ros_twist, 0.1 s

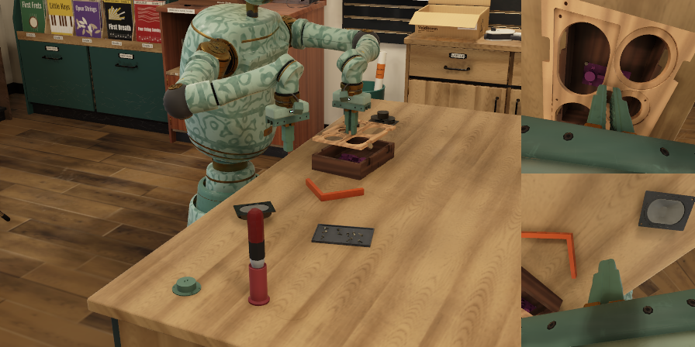R 438 -402 177, 0 0 -100, -50 -86 0, 0. L 476 -42 118, 0 0 -100, -99 12 0, 7. Base. Camera 1281 -2060 855, -45 81 -38, 88 48 -3

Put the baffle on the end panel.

right_twist: {linear: {x: 0.000, y: 0.000, z: 0.000}, angular: {x: 0.00, y: 0.00, z: 0.00}}
right_gripper: {position: 0.000}
left_twist: {linear: {x: 0.000, y: 0.000, z: 0.000}, angular: {x: 0.00, y: 0.00, z: 0.00}}
left_gripper: {position: 0.000}
cmd_vel: {linear: {x: 0.001, y: -0.007}, angular: {z: 0.00}}
